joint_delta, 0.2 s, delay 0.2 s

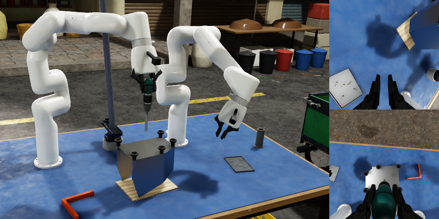R joints 28 -11 20 99 -11 75 -136, 412 1 441, 38 3 -93, 8 -100 0, 34. L joints 0 -13 -19 137 22 68 -61, 410 366 193, -4 -45 -89, -51 -76 40, 16. Camera 1766 -600 882, -84 42 -34, 43 90 5

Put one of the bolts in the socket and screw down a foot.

R500500500498500502500466 L495524480529414401296500
